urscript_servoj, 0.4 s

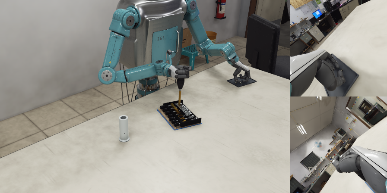R joints 11 32 -44 127 -67 -61 169, 495 -157 210, 86 50 10, 49 -87 6, 0, tips 36 63 102, 19 34 73, 5 33 71. L joints 19 25 -20 111 -5 -98 83, 488 300 6, 12 -14 -98, -49 -87 6, 2, tips 18 -34 107, 18 -60 108, 7 -44 74. Torso joints 260. Base. Camera 1350 -1232 823, -65 58 -48, 67 75 0
servoj([0.1880, 0.5508, -0.7704, 2.2129, -1.1623, -1.0588, 2.9480]) # right
rq_move(255) # right
set_thumb([0.036, 0.063, 0.102]) # right
set_index([0.019, 0.034, 0.073]) # right
set_middle([0.005, 0.033, 0.071]) # right
servoj([0.3391, 0.4283, -0.3438, 1.9417, -0.0927, -1.7054, 1.4531]) # left
rq_move(249) # left
set_thumb([0.018, -0.034, 0.107]) # left
set_index([0.018, -0.060, 0.108]) # left
set_middle([0.007, -0.044, 0.074]) # left
set_torso([0.260])
set_base([0.000, 0.000, 0.0000])

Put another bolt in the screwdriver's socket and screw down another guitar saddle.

servoj([0.1892, 0.5509, -0.7701, 2.2162, -1.1548, -1.0605, 2.9384]) # right
set_thumb([0.034, 0.065, 0.101]) # right
set_index([0.022, 0.044, 0.057]) # right
set_middle([0.006, 0.044, 0.057]) # right
servoj([0.3303, 0.4249, -0.3435, 1.9179, -0.0927, -1.6787, 1.4569]) # left
set_thumb([0.018, -0.034, 0.106]) # left
set_index([0.018, -0.059, 0.107]) # left
set_middle([0.006, -0.044, 0.073]) # left
